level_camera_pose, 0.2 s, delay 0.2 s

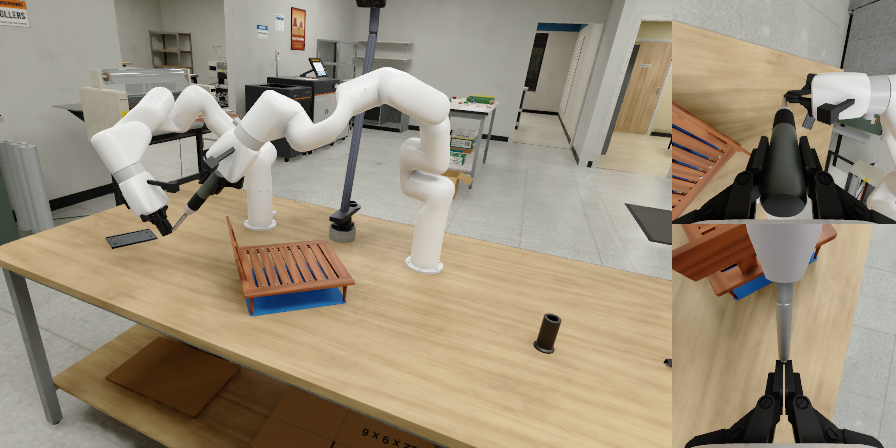R -447 463 1035, 49 87 -9, -17 0 -98, 2. L -298 320 1007, -63 77 10, -73 -63 26, 32. Camera 646, 2 38 92, 100 -5 0
R388616509549587491483500402002 L425580502437577510427437526032

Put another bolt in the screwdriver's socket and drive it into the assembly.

R389616509546588492483500401000 L425580502437577510427437526000
